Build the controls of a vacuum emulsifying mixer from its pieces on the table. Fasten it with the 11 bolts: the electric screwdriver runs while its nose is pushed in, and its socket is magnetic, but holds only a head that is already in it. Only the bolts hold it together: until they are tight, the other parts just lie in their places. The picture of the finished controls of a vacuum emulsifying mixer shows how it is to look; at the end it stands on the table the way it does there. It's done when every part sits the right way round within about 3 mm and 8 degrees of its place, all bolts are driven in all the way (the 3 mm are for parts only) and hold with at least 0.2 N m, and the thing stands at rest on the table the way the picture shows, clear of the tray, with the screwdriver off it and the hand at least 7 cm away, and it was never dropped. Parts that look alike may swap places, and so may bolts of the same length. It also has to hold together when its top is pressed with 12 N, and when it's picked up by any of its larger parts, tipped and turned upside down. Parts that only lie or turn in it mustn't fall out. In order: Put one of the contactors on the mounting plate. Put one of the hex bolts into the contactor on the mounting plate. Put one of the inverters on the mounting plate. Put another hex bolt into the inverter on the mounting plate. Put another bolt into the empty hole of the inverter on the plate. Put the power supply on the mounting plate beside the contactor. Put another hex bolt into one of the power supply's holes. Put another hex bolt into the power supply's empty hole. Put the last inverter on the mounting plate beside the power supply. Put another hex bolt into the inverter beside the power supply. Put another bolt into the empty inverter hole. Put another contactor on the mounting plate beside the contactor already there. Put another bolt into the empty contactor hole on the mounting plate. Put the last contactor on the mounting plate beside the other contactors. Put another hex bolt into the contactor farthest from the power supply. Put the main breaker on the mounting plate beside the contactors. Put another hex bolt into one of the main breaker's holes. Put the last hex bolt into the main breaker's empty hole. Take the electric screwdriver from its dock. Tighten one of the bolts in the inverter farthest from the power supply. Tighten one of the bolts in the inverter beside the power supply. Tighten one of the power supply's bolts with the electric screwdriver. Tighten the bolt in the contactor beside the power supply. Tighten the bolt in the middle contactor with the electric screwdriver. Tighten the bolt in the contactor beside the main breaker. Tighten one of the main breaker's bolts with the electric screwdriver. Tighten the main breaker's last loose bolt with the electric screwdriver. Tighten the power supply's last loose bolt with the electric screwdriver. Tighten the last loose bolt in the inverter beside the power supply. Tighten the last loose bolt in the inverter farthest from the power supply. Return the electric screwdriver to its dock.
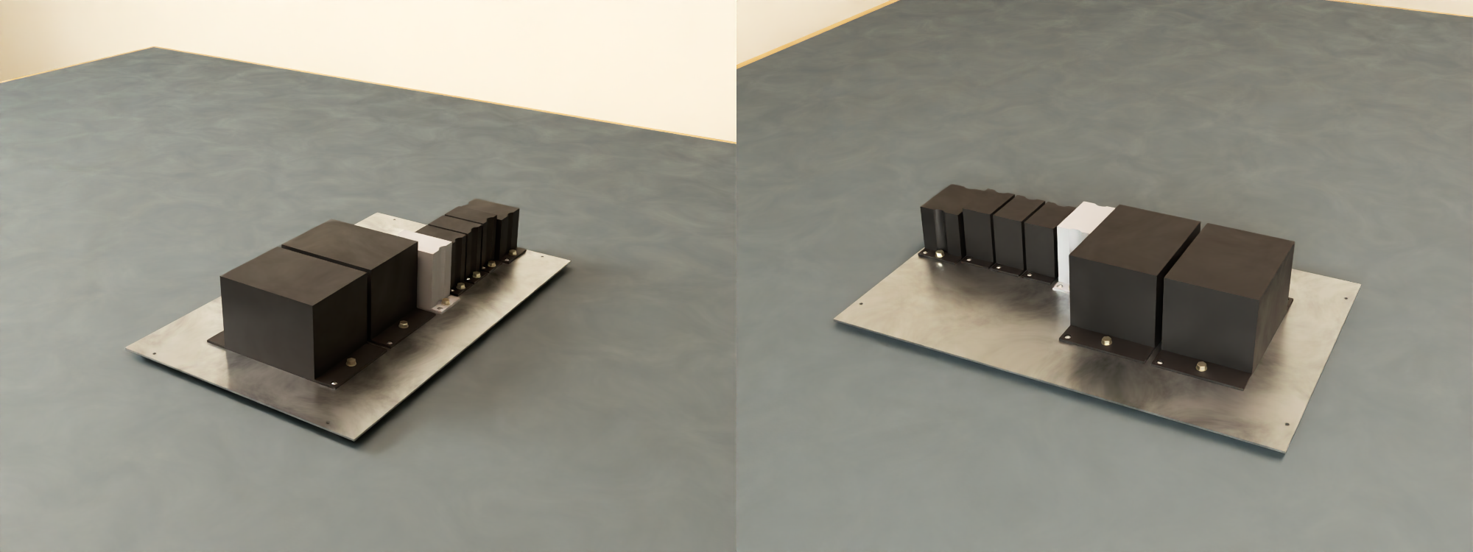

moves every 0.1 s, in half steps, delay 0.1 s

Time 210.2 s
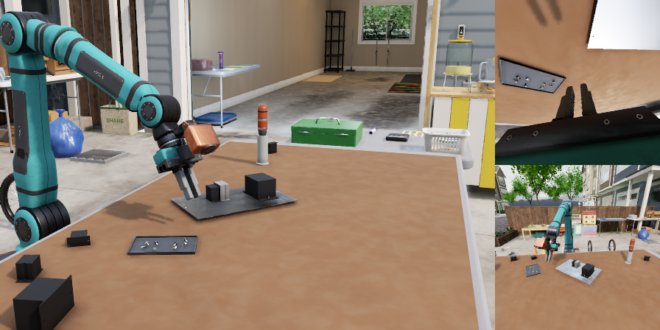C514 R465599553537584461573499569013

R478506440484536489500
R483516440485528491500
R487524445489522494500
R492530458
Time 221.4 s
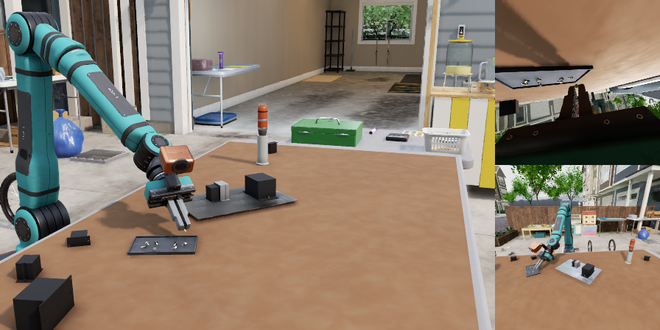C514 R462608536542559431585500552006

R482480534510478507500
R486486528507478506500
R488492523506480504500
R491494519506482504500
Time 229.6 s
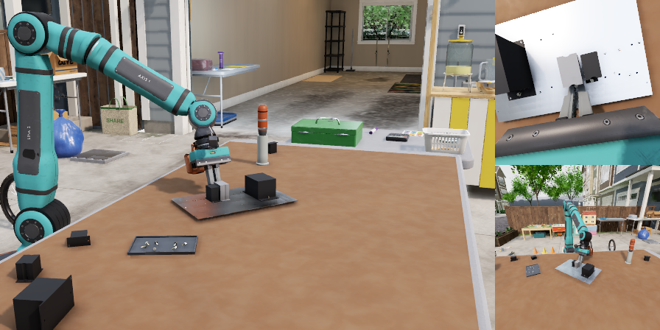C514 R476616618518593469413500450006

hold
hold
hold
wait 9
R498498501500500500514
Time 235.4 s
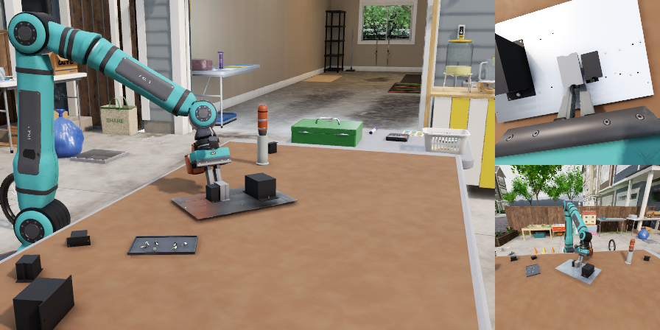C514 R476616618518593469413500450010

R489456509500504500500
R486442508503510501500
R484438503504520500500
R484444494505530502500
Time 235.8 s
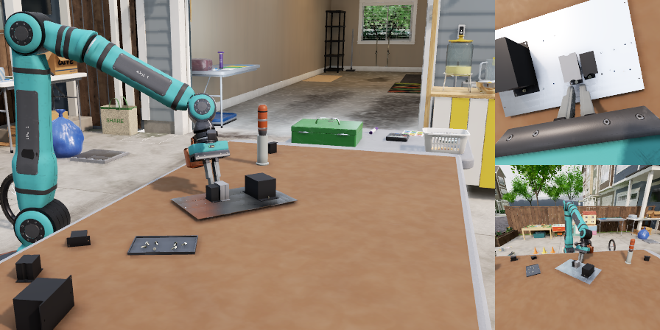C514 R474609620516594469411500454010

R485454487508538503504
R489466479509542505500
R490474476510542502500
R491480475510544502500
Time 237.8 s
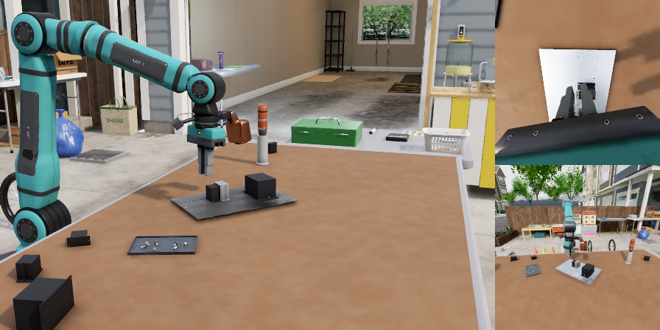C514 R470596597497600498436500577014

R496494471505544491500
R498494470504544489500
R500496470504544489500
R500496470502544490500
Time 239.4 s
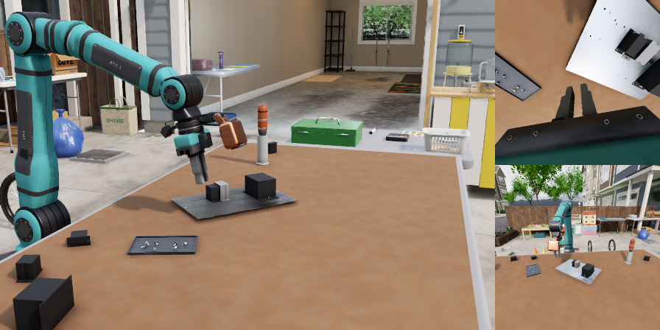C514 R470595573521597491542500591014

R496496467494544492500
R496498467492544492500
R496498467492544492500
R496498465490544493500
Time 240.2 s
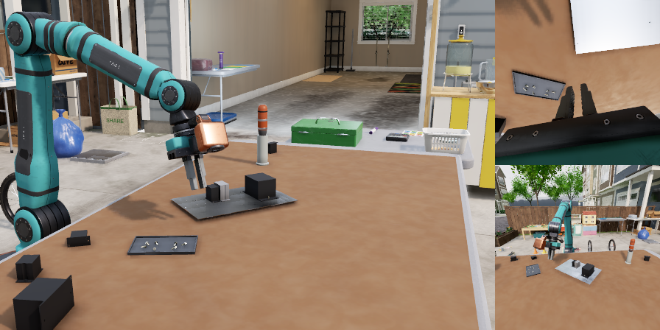C514 R469595560520593470584500554014

R495498467489544496500
R494498466488544497500
R494500466488544499500
R494502466488544499500
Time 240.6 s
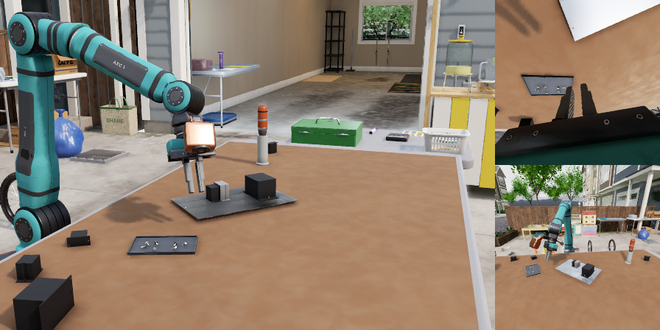C514 R468595553513591460596500529014

R492502466488544499500
R490500467488544499500
R490502467489544500500
R491502469489544500500
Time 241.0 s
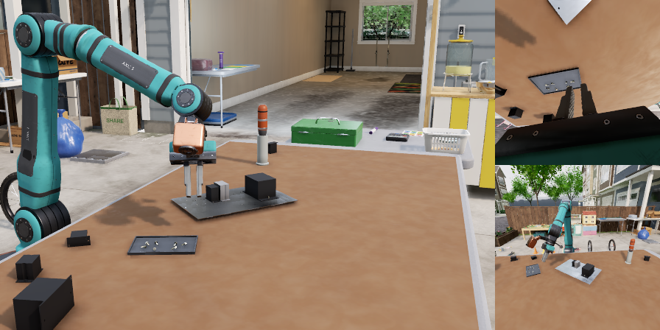C514 R467596547501588452600499501014

R491502469488544503500
R492504471488544503500
R491504469489544505500
R489504470491544504500
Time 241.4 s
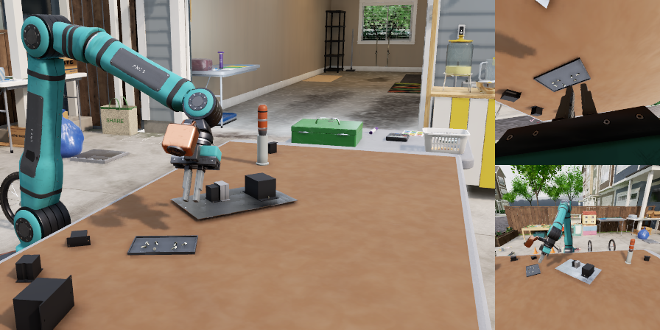C514 R465597541484584448595500470014

R489504470491544504500
R487506471490544507500
R487508471490544507500
R488510468490542507500
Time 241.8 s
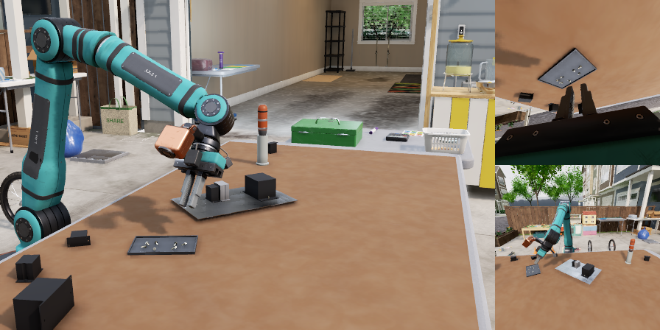C514 R463599535467580450584500445014

R488514464492538506500
R487522460494530507500
R487530460497522503500
R489532470
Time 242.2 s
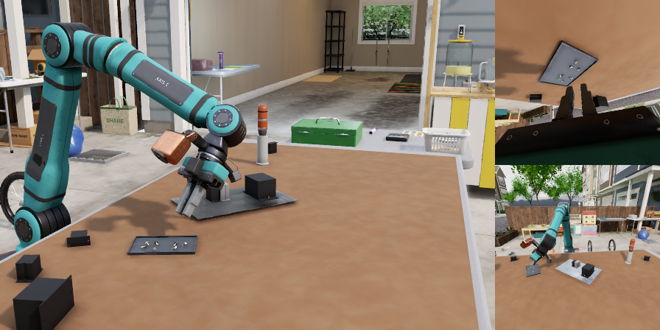C514 R462602528456577454572500430014

R491526484
hold
hold
hold
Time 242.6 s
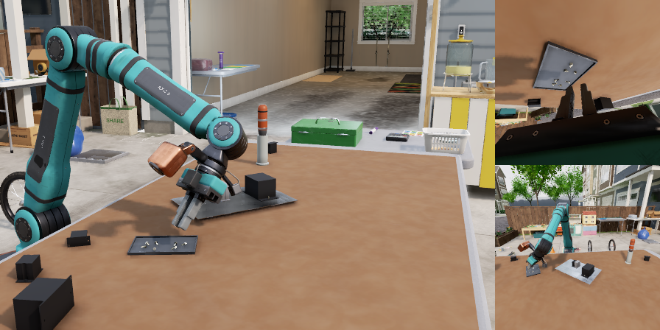C514 R460607525454577455569500428014

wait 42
R498498501499500503500
R497502497497500503500
R494508496494500507500
R491512495491502510500
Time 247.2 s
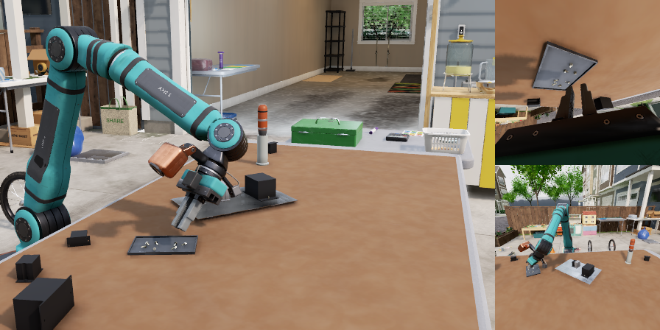C514 R460607525453575454570500428014

R489512494488502512500
R489512494485502515500
R489512494485502515500
R494514496485502515500
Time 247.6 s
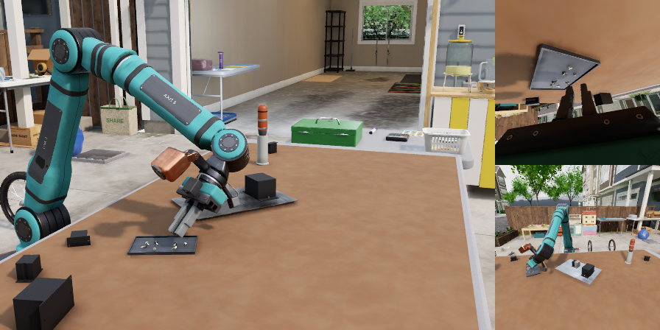C514 R458610523446567449569500427014

R494514496487502515500
R497512497488502512500
R496512500491502510500
R498512501
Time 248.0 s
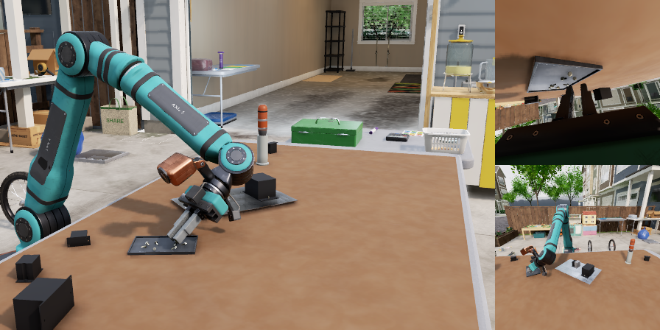C514 R458613522440558445568500426014

R498512501
R498510501
R497508503
R499504503
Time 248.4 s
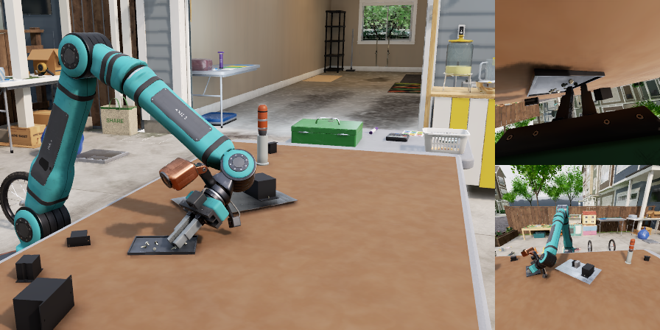C514 R458616522439557445567500426014

hold
hold
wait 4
R498496501500500500486
hold
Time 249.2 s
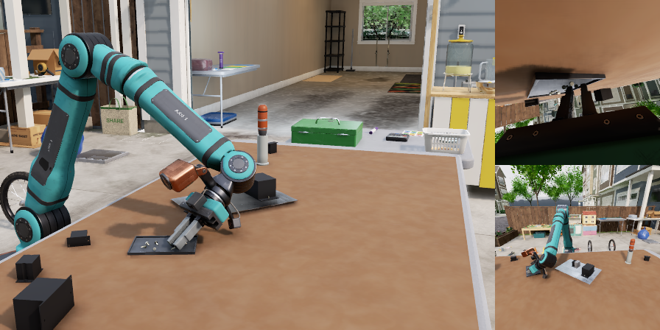C514 R458616522439557445567501426006

hold
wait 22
R499492503
R499476503
R501458508501496497500
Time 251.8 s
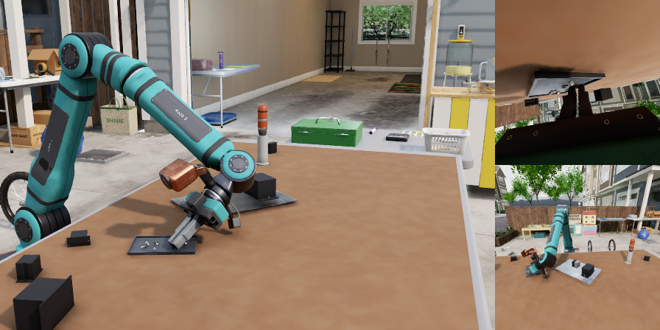C514 R458615522439557445567501426006

R507444516504492494500
R512446527510484489500
R517458538515478485500
R521472548518474481500
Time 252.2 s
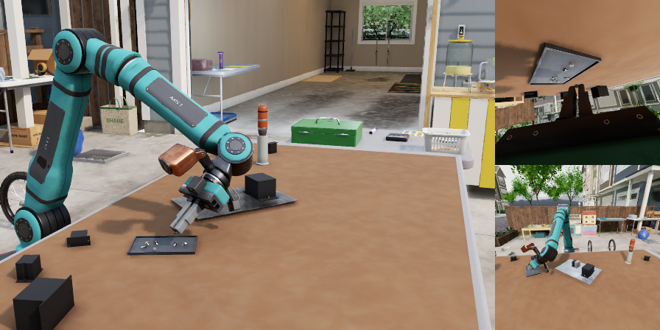C514 R460606526447564444573501432006

R523484553522470480500
R527492558524470481500
R526500559525470482500
R525502561526470484500
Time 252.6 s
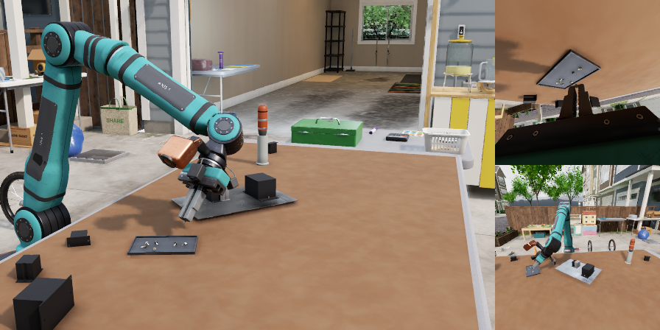C514 R465605537468578446586500449006

R523504562528468484500
R523502562529468485500
R522502560529470485500
R524502559529470487500
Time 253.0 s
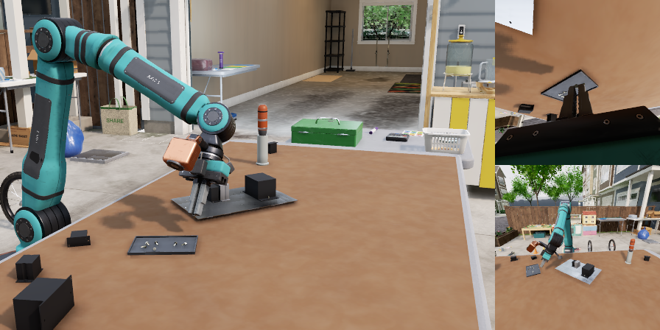C514 R469606547482587455594500465006

R522502560530470489500
R523500562531470491500
R521500563530470493500
R521500563531470495500
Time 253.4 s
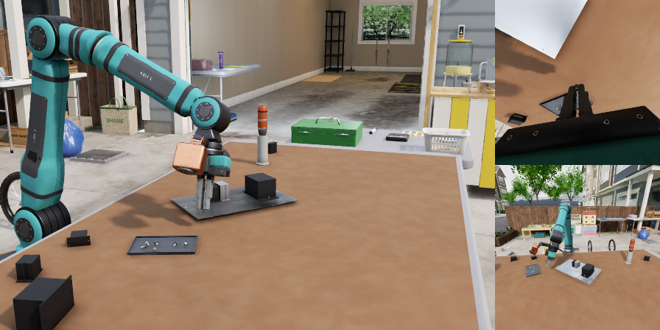C514 R473606558495595470599500483006

R521500563531468497500
R521500563531468497500
R519500564532470499500
R519500564531470502500
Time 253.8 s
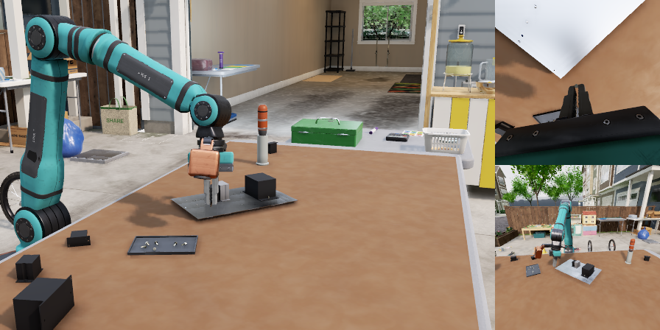C514 R477607569500599488600500503006

R519498564532470503500
R518496562532470503500
R517496564533470505500
R515496565531470506500
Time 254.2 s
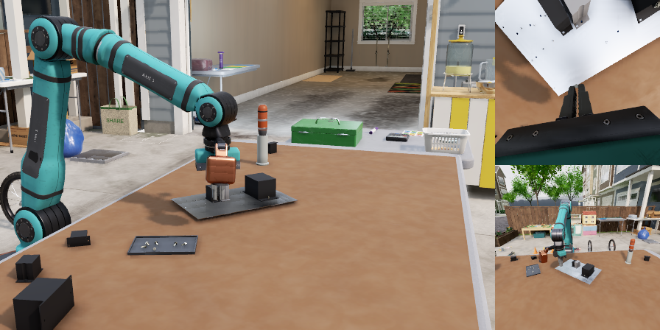C514 R480607580498600507598500522006

R514496566530470509500
R513496564528470510500
R511500561527472512500
R510504559525474511500
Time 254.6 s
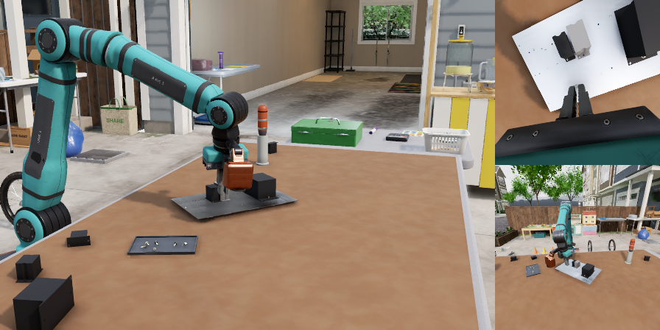C514 R483606592490597523592500540006

R510512559520480511500
R511522554514486507500
R506528539509492505500
R501524523
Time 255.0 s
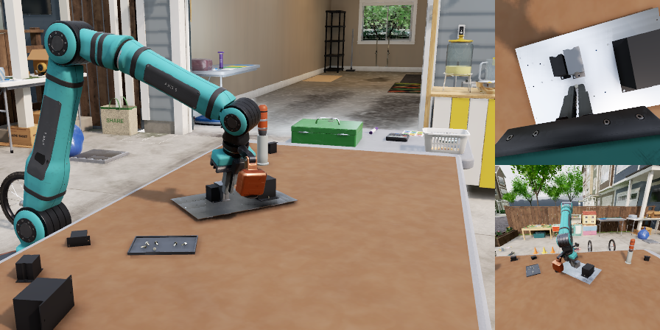C514 R485610601482594531587500549006

R500516511
hold
hold
hold
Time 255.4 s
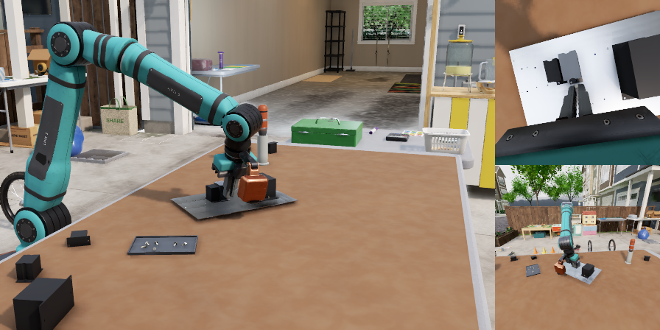C514 R485612602482593531587500549006

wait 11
R496498502
R494504507
R490512513
R491516515
R493514510
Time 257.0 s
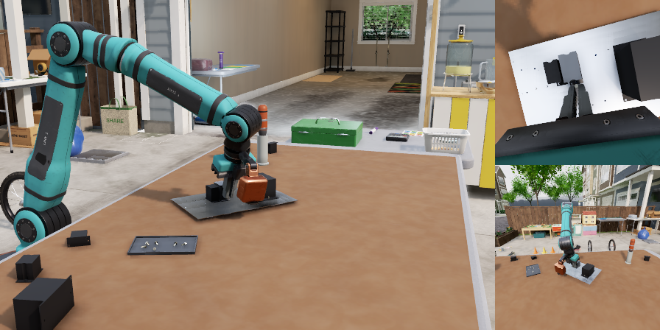C514 R484614604482593531587500549006

R495512504
R498508501
R498504501
hold
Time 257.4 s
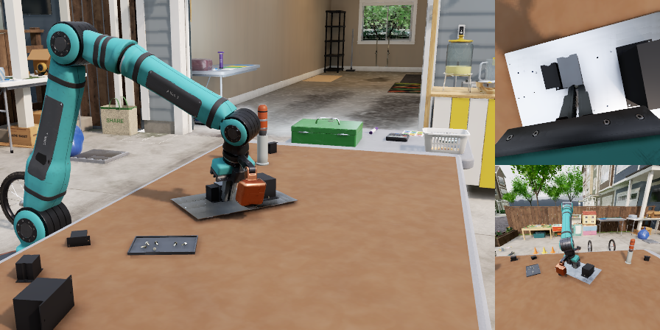C514 R484616604482593532587500549006

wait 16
R498500501
R497496499
R497492499
hold
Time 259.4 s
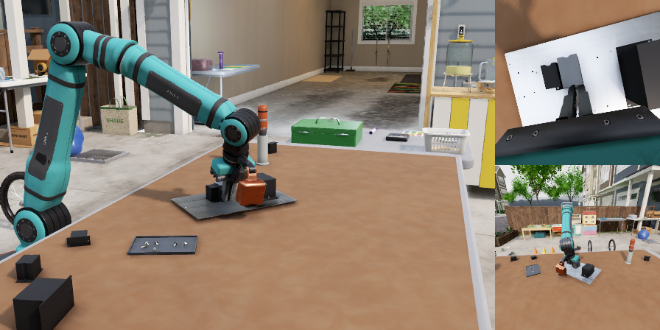C514 R484615604482593531587500549006

R499496498
R498502501
R498504501
R498504501
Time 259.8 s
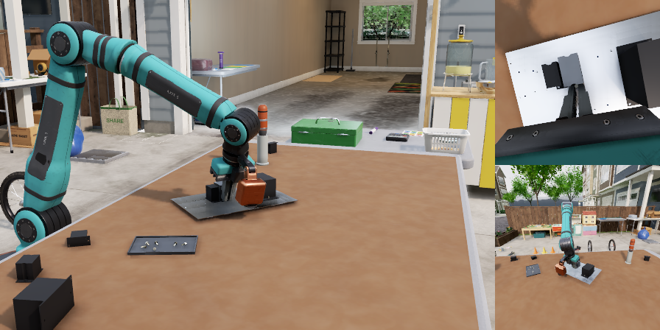C514 R484616604482593531587500549006

hold
R498504501
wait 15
R498500501
R500496500
R500492500
hold
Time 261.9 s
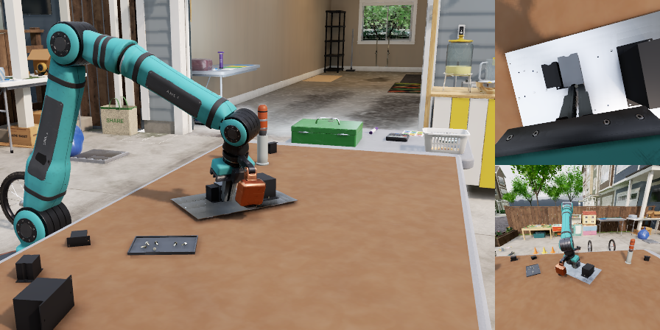C514 R484616604482593531587500549006

R498496501
R498502501
R498504501
R499504503
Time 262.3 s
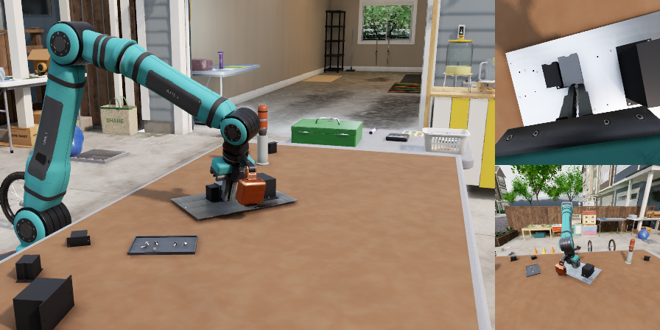C514 R484616604482593531587500549006

hold
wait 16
R499500503
R498494501
hold
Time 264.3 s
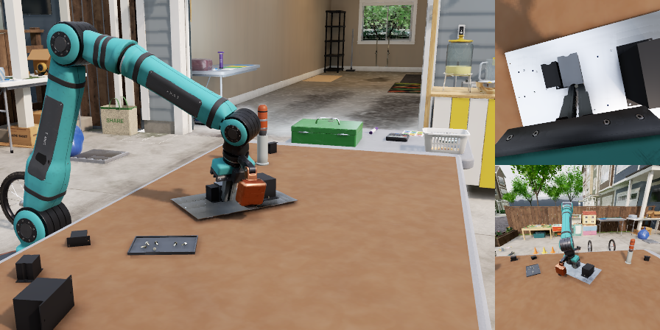C514 R484616604482593531587500550006

R498494501
R501498502
R501502502
R501504502
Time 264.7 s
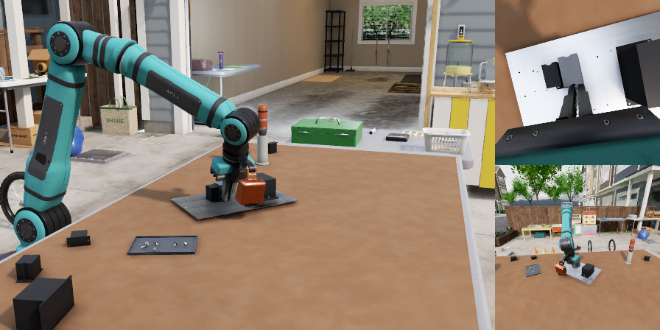C514 R484615604482593531587500549006

R498504501
hold
hold
hold
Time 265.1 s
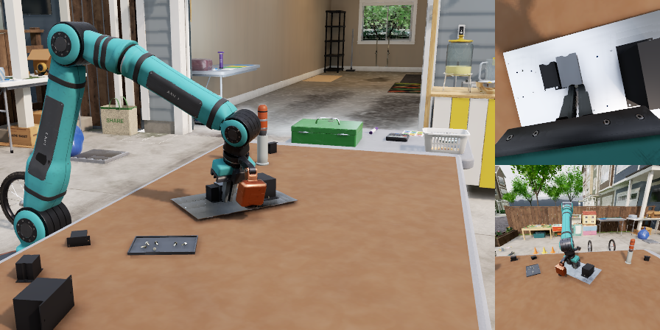C514 R484616604482593532587500549006

hold
hold
hold
hold
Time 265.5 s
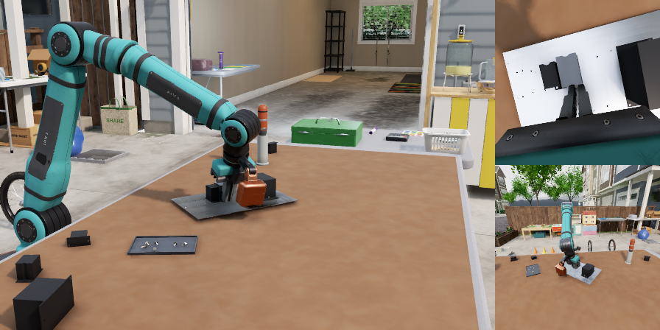C514 R484616604482593532587500549006

hold
hold
hold
hold
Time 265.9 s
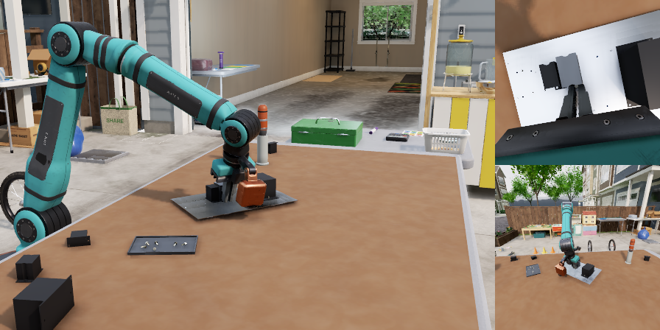C514 R484616604482593532587500549006

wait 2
R500500500500500500514
R500500500500500500504
hold
R498500501
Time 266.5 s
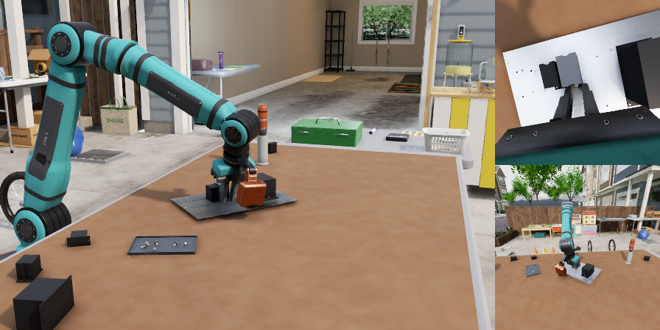C514 R484616604482593532587500549010

hold
hold
hold
hold
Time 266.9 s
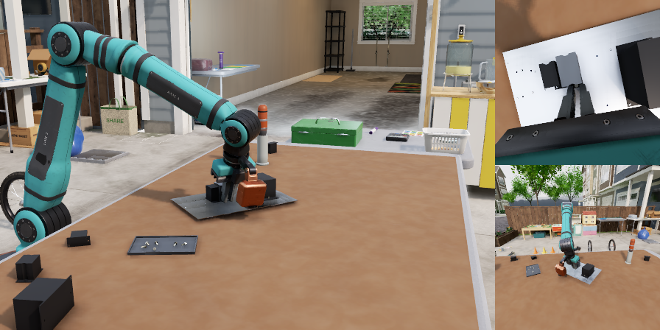C514 R484616604482593532587500549010

hold
hold
hold
hold
hold
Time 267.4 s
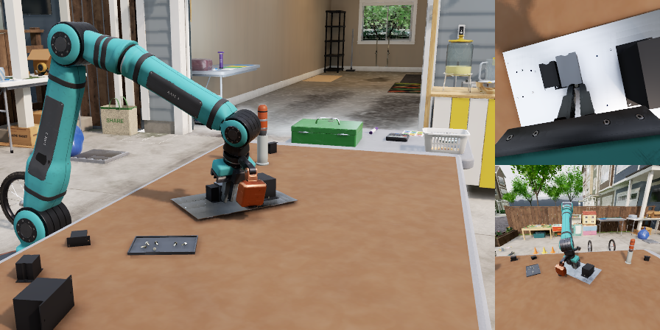C514 R484616604482593532587500549010

hold
hold
hold
hold
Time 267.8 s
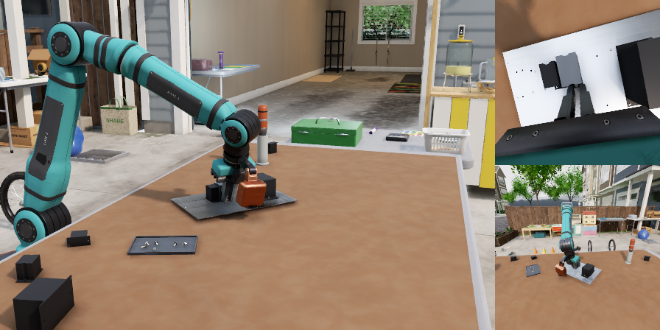C514 R484616604482593532587500549010

hold
hold
hold
hold
